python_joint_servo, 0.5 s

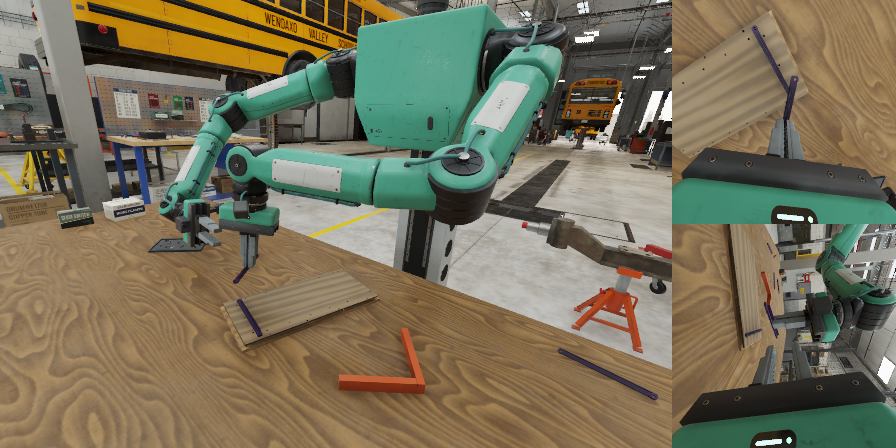R joints 61 53 -108 75 10 65 128, 551 -245 886, 5 100 -8, -9 9 99, 24. L joints 56 1 -78 78 -127 88 106, 545 -122 862, 5 -6 -100, 56 -82 8, 3. Torso joints 729. Base. Camera 883 384 1155, -74 -59 -33, -64 77 4
right.servo_j([1.073, 0.927, -1.882, 1.308, 0.169, 1.127, 2.233])
right.gripper.move(0.024)
left.servo_j([0.974, 0.026, -1.356, 1.365, -2.217, 1.538, 1.857])
left.gripper.move(0.003)
torso.move(0.729)
base.move(0.000, 0.000, 0.000)

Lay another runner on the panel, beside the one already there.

right.servo_j([1.072, 0.927, -1.882, 1.306, 0.169, 1.129, 2.233])
left.servo_j([0.877, 0.081, -1.261, 1.301, -2.298, 1.570, 2.375])
left.gripper.move(0.000)
